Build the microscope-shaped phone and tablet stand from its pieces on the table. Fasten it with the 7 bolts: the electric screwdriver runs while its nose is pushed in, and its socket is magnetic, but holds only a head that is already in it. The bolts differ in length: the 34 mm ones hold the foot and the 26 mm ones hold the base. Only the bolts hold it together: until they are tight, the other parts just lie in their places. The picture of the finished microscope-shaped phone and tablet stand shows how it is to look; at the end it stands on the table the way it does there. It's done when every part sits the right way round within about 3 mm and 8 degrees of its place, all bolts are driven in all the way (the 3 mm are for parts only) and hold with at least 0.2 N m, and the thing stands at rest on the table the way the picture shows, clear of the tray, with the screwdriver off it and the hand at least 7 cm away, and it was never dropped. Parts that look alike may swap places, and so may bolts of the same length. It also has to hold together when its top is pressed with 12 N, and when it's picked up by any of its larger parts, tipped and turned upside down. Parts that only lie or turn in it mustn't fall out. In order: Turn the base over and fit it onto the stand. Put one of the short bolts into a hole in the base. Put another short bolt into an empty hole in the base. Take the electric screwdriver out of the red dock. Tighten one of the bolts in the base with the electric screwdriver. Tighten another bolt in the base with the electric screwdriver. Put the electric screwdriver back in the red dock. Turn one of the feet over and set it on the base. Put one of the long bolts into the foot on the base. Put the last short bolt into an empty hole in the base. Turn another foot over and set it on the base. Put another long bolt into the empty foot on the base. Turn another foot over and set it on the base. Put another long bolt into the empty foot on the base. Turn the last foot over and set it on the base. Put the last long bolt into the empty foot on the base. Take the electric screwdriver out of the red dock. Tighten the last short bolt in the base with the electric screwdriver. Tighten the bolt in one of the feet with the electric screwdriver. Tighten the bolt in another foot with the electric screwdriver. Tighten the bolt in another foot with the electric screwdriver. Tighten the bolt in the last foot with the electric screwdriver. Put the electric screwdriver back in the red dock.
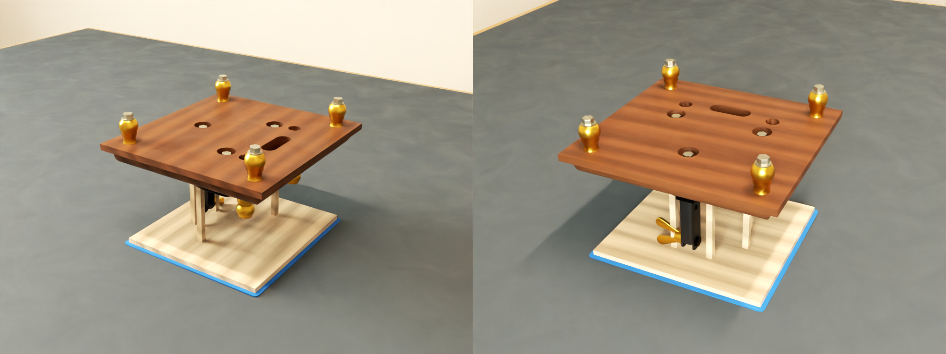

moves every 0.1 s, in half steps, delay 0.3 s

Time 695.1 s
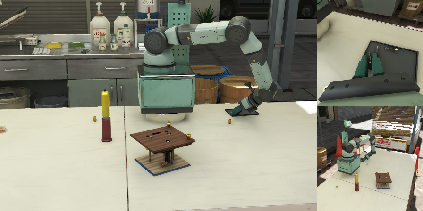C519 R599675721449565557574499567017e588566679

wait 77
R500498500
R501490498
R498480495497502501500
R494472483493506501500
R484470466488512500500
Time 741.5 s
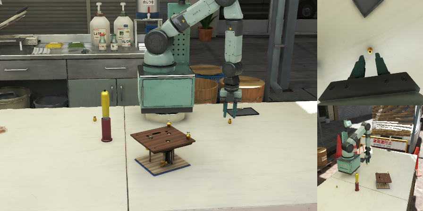C519 R587670688500600500597500476032e576530691

R502514505
hold
hold
hold
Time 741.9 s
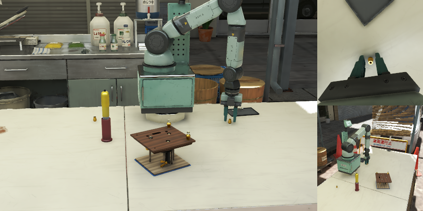C519 R589676692500600500597500476032e580536693

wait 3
R500502500
R500504500
R500506500
R500506500
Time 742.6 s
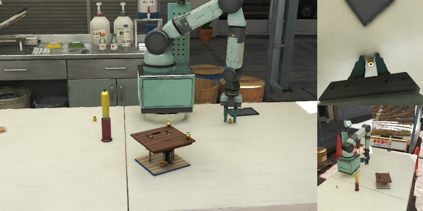C519 R589677693500600500597500476032e581537693

R500506500
R500508500
R498508499
R500500500
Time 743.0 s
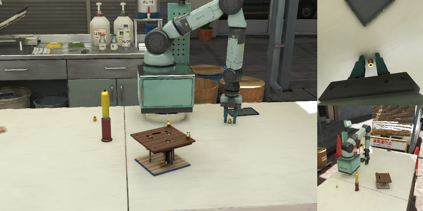C519 R589678693500600500597500476032e581538693

hold
hold
hold
hold
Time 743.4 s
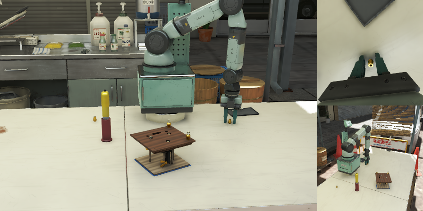C519 R589678693500600500597500476032e581538693

hold
hold
hold
R498500499500500500468
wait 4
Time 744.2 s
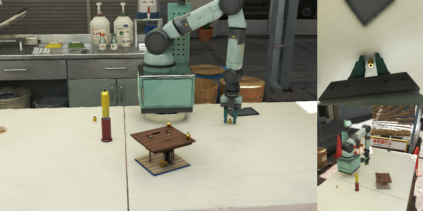C519 R589678693500600500597500476031e581538692

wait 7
R502498501505500498500
R501494503515500497500
R498492503529500493500
R499492502542500491500
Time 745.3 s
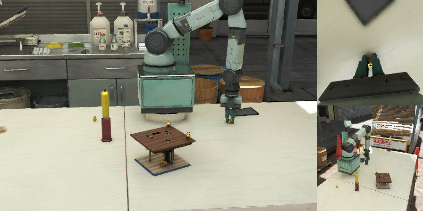C519 R589678693500600501597500476016e581538692

R502492501550500489500
R502492501554500484500
R502492501557500484500
R501492498562500484500
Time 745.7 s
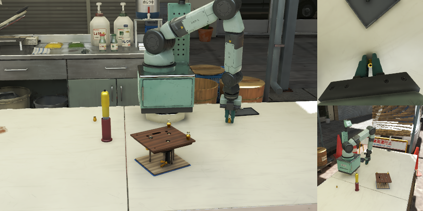C519 R588677693505597523597501476016e574539671

R501492498564500483500
R500494500562502484500
R500494500548502488500
R500496500533500491500
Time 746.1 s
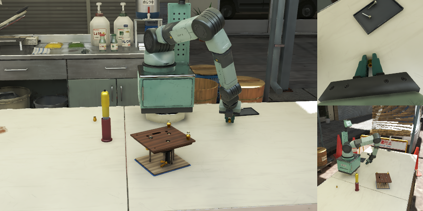C519 R589675693514578561597500477016e551554638

R500500500516500495500
hold
R500500500
hold
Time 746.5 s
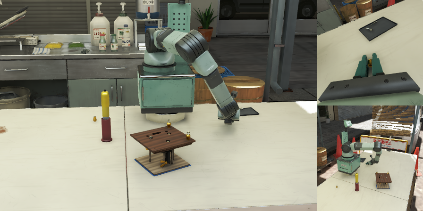C519 R588674693520554581597499476016e535574626

hold
hold
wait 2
R500504500
R500506500
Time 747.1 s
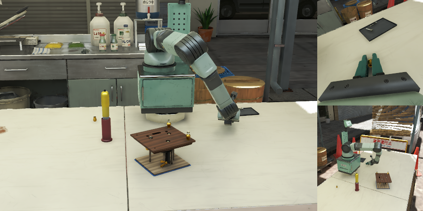C519 R588674693520554582597500476016e535575625

R500506500
R501506498
R500500500
hold
hold
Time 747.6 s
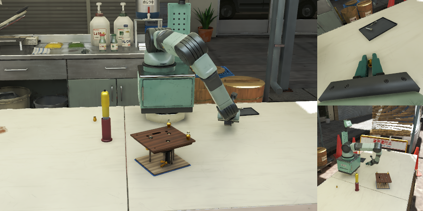C519 R588675693520554582597500476016e535576625

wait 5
R500500500500500500515
R501500498500500500505
hold
R500500500
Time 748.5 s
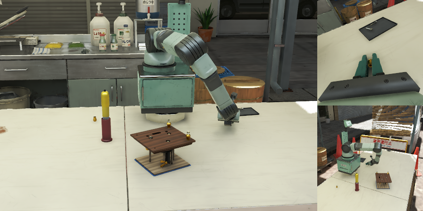C519 R588675693520554582597500476016e535576625

hold
hold
hold
hold
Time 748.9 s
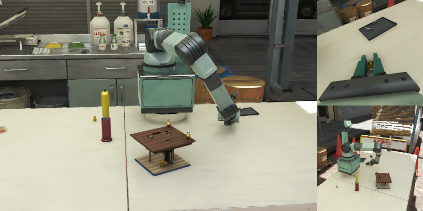C519 R589675693520554582597500476021e535576625

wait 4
R500496500
R500492500500500500523
R502486501493500501500
R502480501484500505500
R499482502468500508500
R499488502455500511500
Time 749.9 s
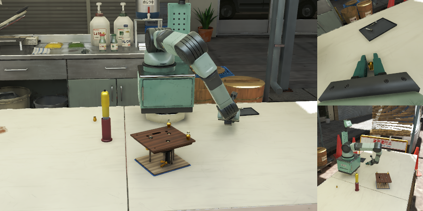C519 R589674693520554582597500476029e535575625

R500492500447500514500
R499492497443500516500
R497494496440498517500
R498498495441498515500
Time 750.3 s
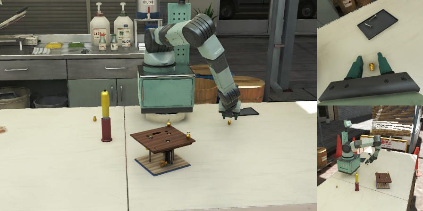C519 R589671693516575565597500476044e542559631

R498502492445500513500
R497502489450500511500
R499502490452500512500
R499502490456500512500
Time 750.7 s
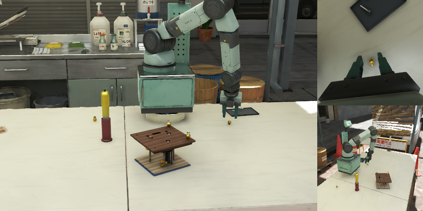C519 R588670692507596529597500477044e563537658

R498502492456500512500
R498500492462500511500
R500500496473500508500
R501500498484500505500
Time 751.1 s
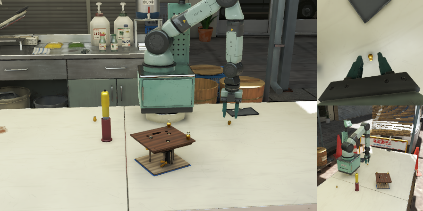C519 R588670690499600496597500476044e577531694

R498502499492500502500
R498502499
hold
hold
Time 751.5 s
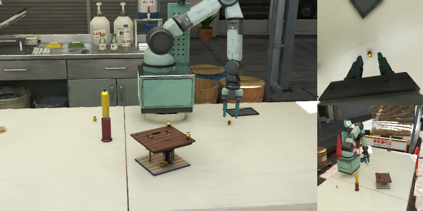C519 R588670689495598479597500476044e581534721

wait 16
R500500500500500500488
R500506500500502500500
R500512500500504500500
R500520500500506500500
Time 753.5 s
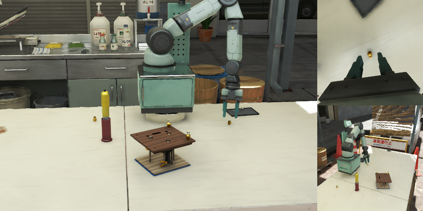C519 R588670689495597478597500476044e581535723

R500526500500506500500
R502522501500504500500
R500516500
R500508500
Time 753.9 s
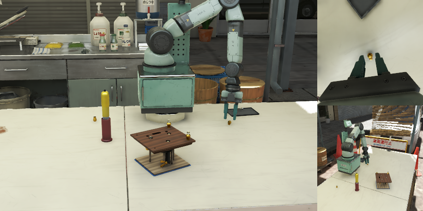C519 R588673689494597478596500473032e582537722

hold
hold
hold
hold
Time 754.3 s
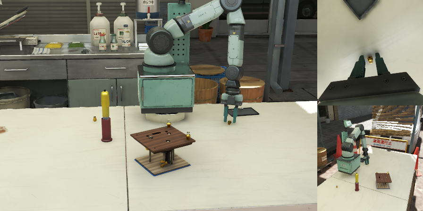C519 R588676689493597478596500472032e584540722

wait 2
R500502500
R500504500
R500506500
R500506500
R500506500
R500506500
R500500500
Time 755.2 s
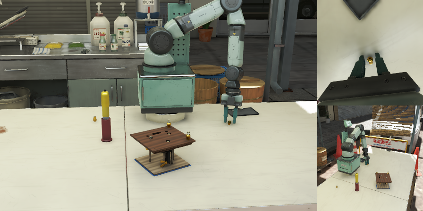C519 R588677689493597478596500472032e584541721

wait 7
R500500500500500500468
hold
hold
hold
hold
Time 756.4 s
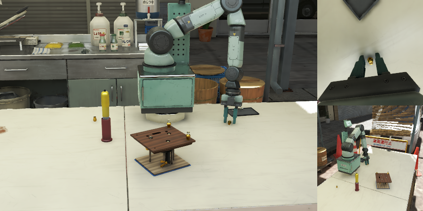C519 R588677689493597478596500472032e585541721

hold
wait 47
R501496498
R500488500
R495474497502504501500
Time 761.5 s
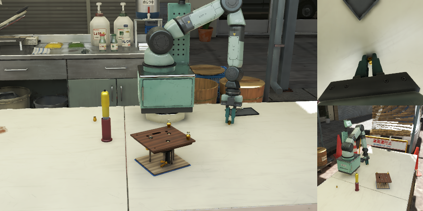C519 R588677689493597478596500472016e585541721

R484462491507510504500
R470452481514518508500
R450446466524526511500
R439448457528532511500
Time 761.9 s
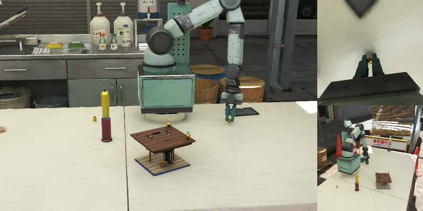C519 R587674689493598479596501470016e583539721

R435454452529530509500
R433460451528528507500
R432462446526526503500
R433464444525526500500
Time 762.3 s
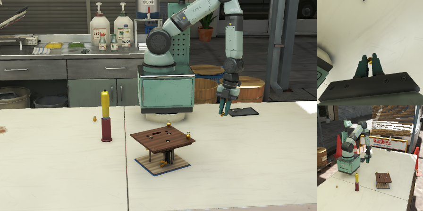C519 R577663681484599498588514454016e576527705

R435464443526524498500
R436466442525522496500
R433466440524522493500
R429466438524522490500
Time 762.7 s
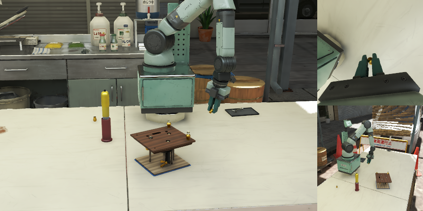C519 R562655670484597521577525442016e564520682

R432470442522522489500
R436476446520520488500
R435478441519520486500
R432478437519520483500
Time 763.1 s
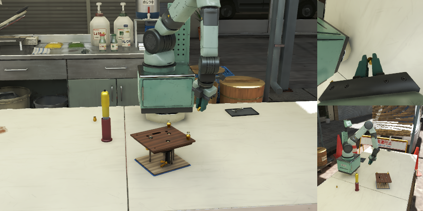C519 R548647657495592539569532435016e548517665

R432478437517522482500
R429478433516522479500
R435482436514520478500
R435486436513520477500
